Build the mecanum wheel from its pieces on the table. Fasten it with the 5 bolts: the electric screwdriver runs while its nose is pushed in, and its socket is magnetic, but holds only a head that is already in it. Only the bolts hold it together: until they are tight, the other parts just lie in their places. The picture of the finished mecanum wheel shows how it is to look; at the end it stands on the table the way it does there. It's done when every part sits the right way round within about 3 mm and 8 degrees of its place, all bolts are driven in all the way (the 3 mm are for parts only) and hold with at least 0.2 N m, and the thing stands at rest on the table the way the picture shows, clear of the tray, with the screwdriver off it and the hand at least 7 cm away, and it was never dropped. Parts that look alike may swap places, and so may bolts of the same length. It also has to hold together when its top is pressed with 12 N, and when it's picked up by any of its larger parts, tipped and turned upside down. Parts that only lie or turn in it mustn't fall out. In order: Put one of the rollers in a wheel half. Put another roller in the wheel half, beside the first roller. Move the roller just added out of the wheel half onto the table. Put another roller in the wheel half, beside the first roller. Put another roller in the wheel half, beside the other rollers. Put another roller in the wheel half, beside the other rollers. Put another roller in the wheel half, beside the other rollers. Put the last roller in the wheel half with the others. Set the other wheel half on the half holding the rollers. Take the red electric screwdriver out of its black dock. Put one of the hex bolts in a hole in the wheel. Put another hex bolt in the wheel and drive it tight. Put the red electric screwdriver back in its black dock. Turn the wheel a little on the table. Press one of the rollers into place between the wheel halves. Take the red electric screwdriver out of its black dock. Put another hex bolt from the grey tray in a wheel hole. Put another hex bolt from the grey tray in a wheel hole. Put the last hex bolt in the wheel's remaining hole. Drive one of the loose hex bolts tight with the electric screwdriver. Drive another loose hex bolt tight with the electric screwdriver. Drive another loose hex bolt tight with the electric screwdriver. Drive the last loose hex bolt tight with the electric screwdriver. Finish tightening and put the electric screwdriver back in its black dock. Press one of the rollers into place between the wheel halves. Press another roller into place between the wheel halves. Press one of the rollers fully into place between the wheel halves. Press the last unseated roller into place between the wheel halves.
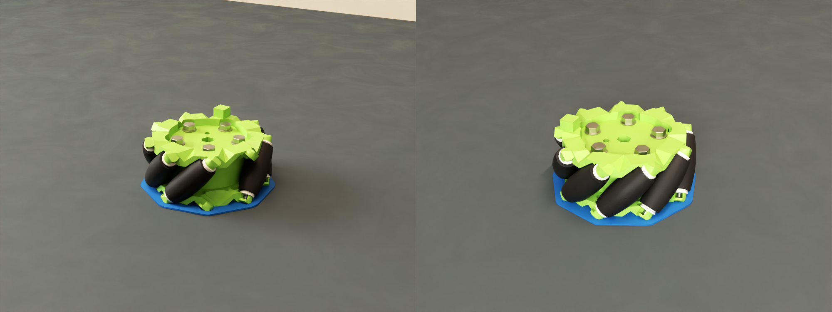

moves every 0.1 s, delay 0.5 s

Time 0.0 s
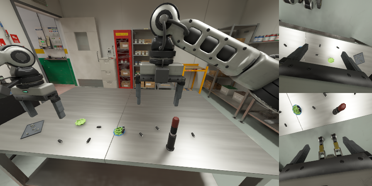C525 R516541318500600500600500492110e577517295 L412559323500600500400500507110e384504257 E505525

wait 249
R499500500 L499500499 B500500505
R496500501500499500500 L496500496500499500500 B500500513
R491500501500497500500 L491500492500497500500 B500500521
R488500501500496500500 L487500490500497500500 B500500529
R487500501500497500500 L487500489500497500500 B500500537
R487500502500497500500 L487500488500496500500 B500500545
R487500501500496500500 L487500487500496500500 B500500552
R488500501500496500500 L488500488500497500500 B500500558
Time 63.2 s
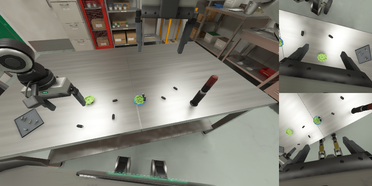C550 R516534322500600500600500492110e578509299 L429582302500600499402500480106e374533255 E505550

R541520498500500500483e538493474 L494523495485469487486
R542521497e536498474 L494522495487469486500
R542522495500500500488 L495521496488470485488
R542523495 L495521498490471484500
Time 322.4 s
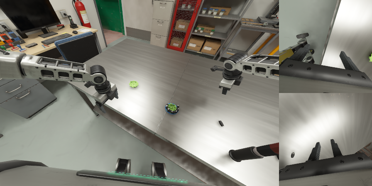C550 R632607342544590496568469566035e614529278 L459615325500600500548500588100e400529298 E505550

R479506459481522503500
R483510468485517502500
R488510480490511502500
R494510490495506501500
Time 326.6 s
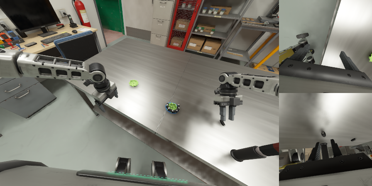C550 R617617303506570429600500509035e611540281 L459612325500600500548500588100e400528297 E505550

R501507501
R501504501
hold
hold
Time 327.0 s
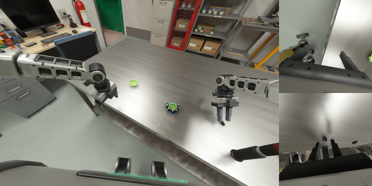C550 R616623304505570429600500508035e607545283 L459612325500600500548500588100e400528297 E505550

hold
hold
hold
hold
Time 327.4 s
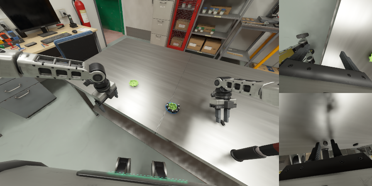C550 R616625304505570429600500508034e606547283 L459612325500600500548500588100e400528297 E505550

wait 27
R501500500501501500500
R501498500501502500492
R501497500
R500498500500500500495
R500499500500500500500
R500500500
R500500500500500500492
hold
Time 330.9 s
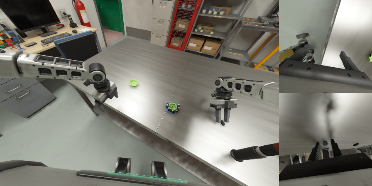C550 R617625304504571429600500506027e607546283 L459612325500600500548500588100e400528297 E505550

R500500500500500500494
hold
R500500500500500500494
hold
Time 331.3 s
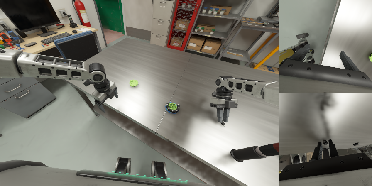C550 R617624304504571429600500506022e607546283 L459612325500600500548500588100e400527297 E505550

hold
hold
hold
hold
hold
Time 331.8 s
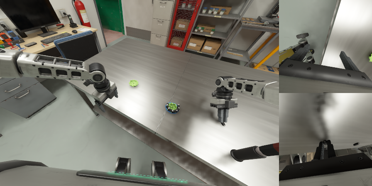C550 R617624304504571429600500506013e607546283 L459612325500600500548500588100e400528297 E505550

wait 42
R500499500
R500495500
R500490500
R499484500500499500500
R496480502501497500500
R490479505504491501500
R483483509507484502500e508478496
R475489513509477503500
R469494518511471504500
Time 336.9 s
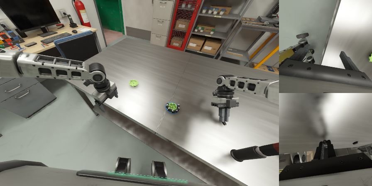C550 R616621304505571430600500506013e608544282 L459612325500600500548500588100e400528297 E505550

R465497522512468506500
R463497523513467508500
R461498523512467509500e496490505
R460499523510466510500
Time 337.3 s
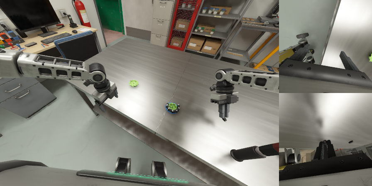C550 R610613308518577439596501529013e612535280 L459613325500600500548500588100e400528297 E505550

R459499522509466511500
R458498521508466513500
R458497520506467514500
R458497519504467514500e494498506
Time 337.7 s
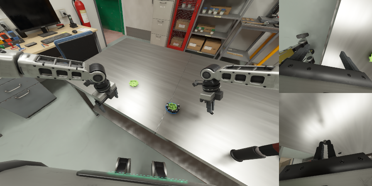C550 R596612316532588464575500566013e612532281 L459613325500600500548500588100e400528297 E505550

R457497518502466514500
R458496517501467514500
R461497514499471513500
R468498511499477511500
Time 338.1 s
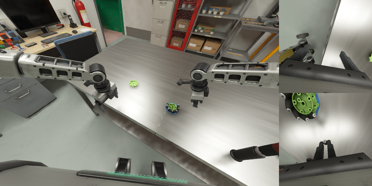C550 R578612325527596491533500594013e610530283 L459613325500600500548500588100e400528297 E505550

R478499507499484507500
R488500504499490504500
hold
hold
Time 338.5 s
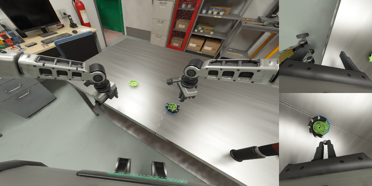C550 R560610332508600502485499599013e606530286 L459613325500600500548500588100e400528297 E505550

hold
hold
hold
hold
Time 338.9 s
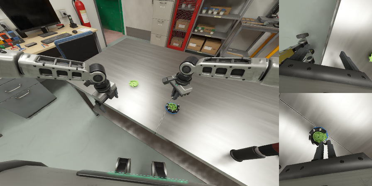C550 R551610335499600501464499593013e603532289 L459613325500600500548500588100e400528297 E505550

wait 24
R500501500
R499504500
R499508501
R498514502500499500500e496503503
R497517501
R498517501
R499514501501500500500
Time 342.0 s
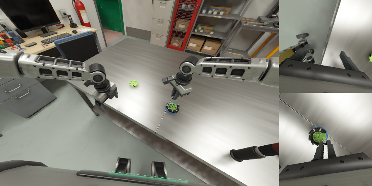C550 R552610335499600501464499593013e603532289 L459613325500600500548500588100e400528297 E505550

R500510500
R500505500
R500502500
hold
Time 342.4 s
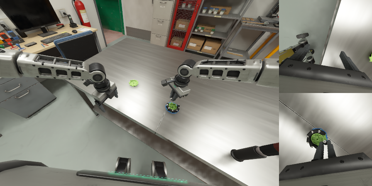C550 R551614336499600500463499593013e601533290 L459612325500600500548500588100e400527297 E505550

hold
hold
hold
hold
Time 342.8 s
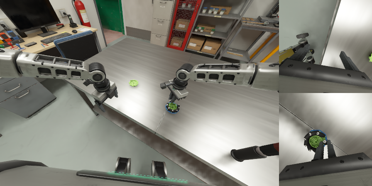C550 R551619336498600501463498593013e600536290 L459612325500600500548500588100e400527297 E505550

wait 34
R499502500
R498503500
R498503500
R499503500
R499503499
hold
R500503499
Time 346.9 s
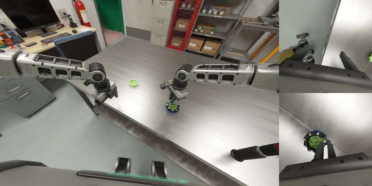C550 R550619336499600501463498593013e600536291 L459612325500600500548500588100e400527297 E505550

R501503499
hold
hold
hold
